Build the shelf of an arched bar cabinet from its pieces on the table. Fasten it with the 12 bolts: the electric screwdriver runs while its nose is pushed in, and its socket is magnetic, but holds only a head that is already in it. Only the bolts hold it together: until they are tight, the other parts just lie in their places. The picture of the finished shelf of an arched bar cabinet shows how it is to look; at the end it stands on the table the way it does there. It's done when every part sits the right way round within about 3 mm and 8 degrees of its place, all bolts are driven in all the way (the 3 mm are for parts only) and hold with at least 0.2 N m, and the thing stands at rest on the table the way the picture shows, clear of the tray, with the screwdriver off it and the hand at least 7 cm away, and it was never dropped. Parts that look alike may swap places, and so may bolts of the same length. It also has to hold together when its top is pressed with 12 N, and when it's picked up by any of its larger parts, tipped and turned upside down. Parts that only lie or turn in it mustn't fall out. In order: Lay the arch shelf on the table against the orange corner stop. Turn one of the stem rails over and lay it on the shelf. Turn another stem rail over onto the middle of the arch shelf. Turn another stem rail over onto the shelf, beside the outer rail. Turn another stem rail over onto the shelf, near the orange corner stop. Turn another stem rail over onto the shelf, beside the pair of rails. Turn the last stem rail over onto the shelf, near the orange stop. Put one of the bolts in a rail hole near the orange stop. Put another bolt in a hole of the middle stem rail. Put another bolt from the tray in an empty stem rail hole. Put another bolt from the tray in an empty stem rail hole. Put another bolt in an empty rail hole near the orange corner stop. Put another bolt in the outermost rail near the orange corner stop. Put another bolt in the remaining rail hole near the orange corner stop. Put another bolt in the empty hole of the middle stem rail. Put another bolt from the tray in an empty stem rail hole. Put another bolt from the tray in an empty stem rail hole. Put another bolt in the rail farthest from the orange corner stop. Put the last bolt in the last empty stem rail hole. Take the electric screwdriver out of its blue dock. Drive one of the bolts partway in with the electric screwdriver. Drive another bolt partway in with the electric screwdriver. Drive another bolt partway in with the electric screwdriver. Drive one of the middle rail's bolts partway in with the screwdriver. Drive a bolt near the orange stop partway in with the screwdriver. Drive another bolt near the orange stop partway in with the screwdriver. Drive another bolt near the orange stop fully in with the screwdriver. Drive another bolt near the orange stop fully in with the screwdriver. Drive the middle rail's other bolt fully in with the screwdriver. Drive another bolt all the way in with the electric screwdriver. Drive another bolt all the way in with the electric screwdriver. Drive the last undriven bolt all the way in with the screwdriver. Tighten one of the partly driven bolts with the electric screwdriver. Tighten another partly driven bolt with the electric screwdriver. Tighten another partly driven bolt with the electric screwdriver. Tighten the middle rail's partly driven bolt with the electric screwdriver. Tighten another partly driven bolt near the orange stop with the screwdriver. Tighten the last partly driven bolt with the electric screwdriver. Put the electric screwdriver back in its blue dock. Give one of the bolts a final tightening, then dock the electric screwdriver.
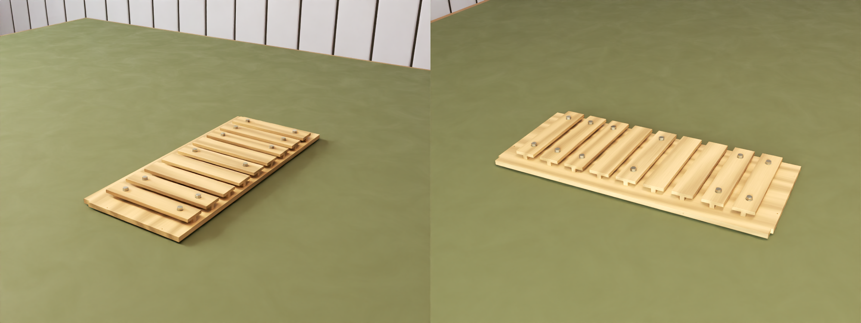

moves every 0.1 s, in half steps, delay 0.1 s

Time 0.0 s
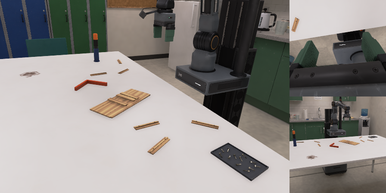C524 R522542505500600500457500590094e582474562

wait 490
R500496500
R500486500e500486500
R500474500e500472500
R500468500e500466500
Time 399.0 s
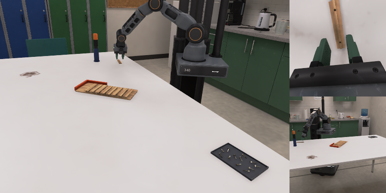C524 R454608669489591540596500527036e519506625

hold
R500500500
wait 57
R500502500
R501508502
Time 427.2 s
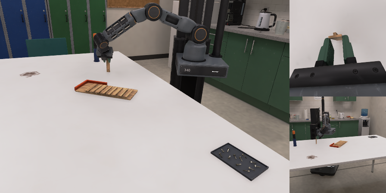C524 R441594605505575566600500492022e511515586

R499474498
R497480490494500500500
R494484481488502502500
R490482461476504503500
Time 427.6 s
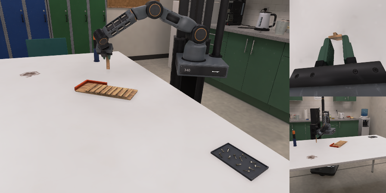C524 R440589604505577564600500492022e512513587

R488476441461504504500
R485478423449506505500
R481488412444508507500
R477502405440508508500
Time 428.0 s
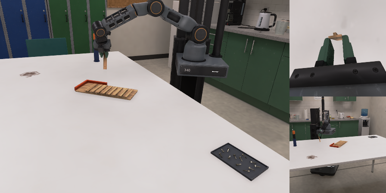C524 R437585590504592538599501488022e514510587

R477512405438508509500
R478520408438508509500
R479524410438508511500
R479528412441508512500
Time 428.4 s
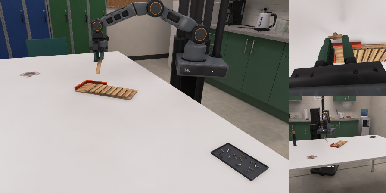C524 R432587570499600494598500482022e512512588

R480532416441508512500
R482538420443508513500
R481540426443508513500
R485540431447506512500
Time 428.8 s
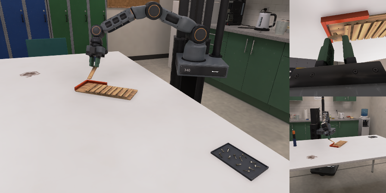C524 R428594551489588453597500477022e510517588

R486540440455506512500
R488538454468506510500
R493536469477504507500
R497530484487502504500
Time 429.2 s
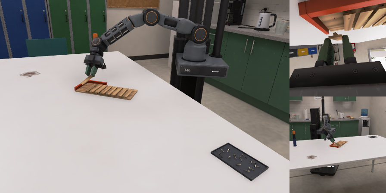C524 R425602540480570431596500473022e507526587

R498522494
R500510500
hold
hold
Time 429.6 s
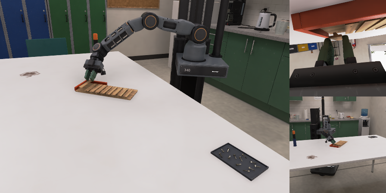C524 R425606538479567428596500472022e507528587

hold
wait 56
R499504498502500501500
R499510498505500503500
R499512498504500501500
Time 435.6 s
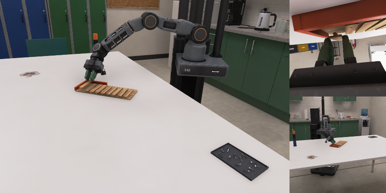C524 R425606538479567429596501472022e507529587

R498512501504502501500
R498510501
hold
R500502500
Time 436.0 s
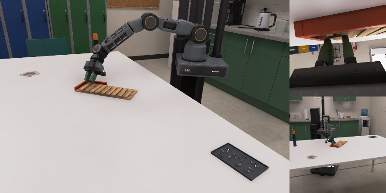C524 R425609538478569431596502472022e507530586

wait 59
R500500500500500500505
hold
hold
hold
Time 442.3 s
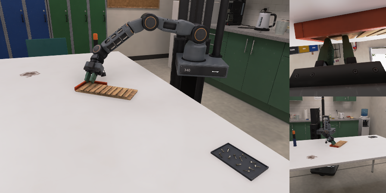C524 R425609538478569431596502472027e507530586

hold
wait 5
R502496499
R502490499
R500484500
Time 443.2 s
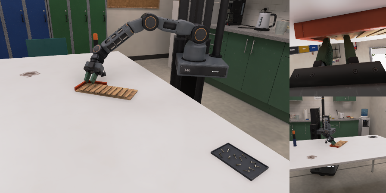C524 R425608538478569431596502472027e507529586

R500484500
R500488500
hold
hold
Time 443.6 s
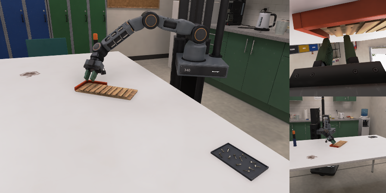C524 R425605538478569431596502472027e507527586

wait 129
R506498498500498500500
R516498497500494500500
R536496493498486501500
R560496490498478501500
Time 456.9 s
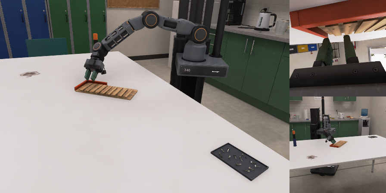C524 R427605538480569430597502475027e508525586

R580494488498472501500
R596492485498468499500
R604492483498466499494
R607492482496464499500
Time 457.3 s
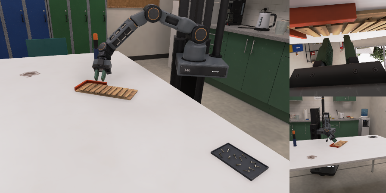C524 R445604535495567426600502496027e512514585

R606492484496462499500
R604492485497462497500
R604492485497462497500
R604494485498462499500
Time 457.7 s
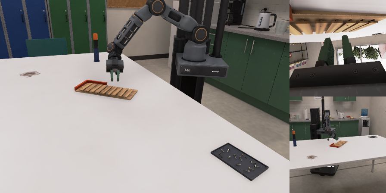C524 R468602531516565426597502522021e517506583

R604496485498462499500
R605498487497464497500
R607498486497464497500
R605498487497462497500
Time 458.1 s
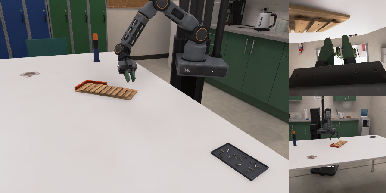C524 R491601528535564431588502548021e522501579

R604498485499462496500
R604498485499462496500
R605498487497462497500
R602496485497464497500
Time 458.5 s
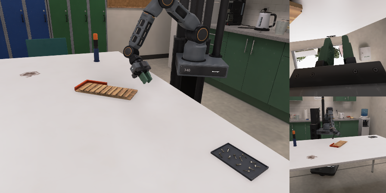C524 R514601525554562443571502570021e527497572

R600496486499464496500
R601496488499464496500
R601496488499464496500
R601498488499464496500
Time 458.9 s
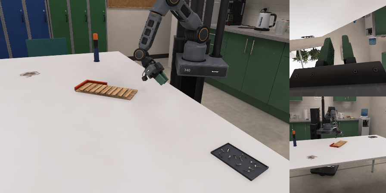C524 R536600522569560459550502586021e534495564

R598498486499464496500
R598496486499464496500
R600496486499464496500
R600498486501464496500
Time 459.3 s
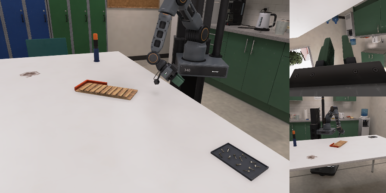C524 R558600519579558479525501597021e544494555

R599498488501464496500
R599498488501464496500
R601498488501464496500
R600498486501466496500
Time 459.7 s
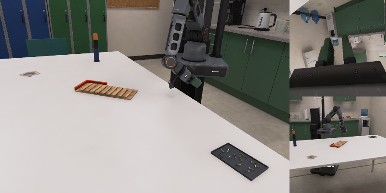C524 R580599517583556502497501600021e557495546

R598496485499466496500
R598496485501464496500
R598498485501464496500
R600500484501466498500
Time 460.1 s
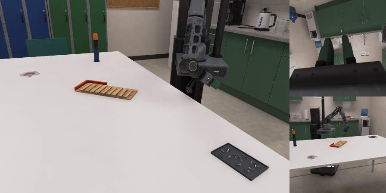C524 R602599514581553525471500596021e571497539

R600498484501466498500
R597496483501466498500
R591496484501466496500
R581496485503470495500
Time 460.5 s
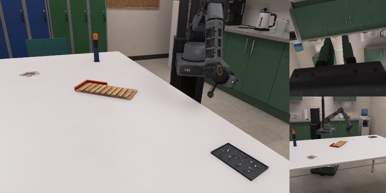C524 R623598511572552546446500584021e587503535

R564498489503478497500
R542498493502486499500
R524498497500492500500
hold
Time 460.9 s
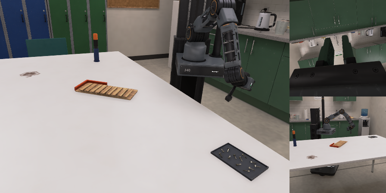C524 R636597509565550557434500575021e594507533

hold
hold
hold
hold
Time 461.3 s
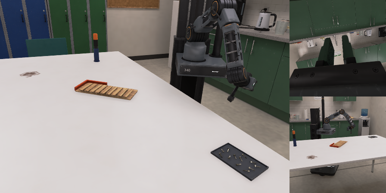C524 R636597509565550558433500575021e594507533

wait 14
R502500501 B500500507
R514500506500496500500 B500500521
R532500517500492500500 B500500539
R544500526500488500500 B500500553
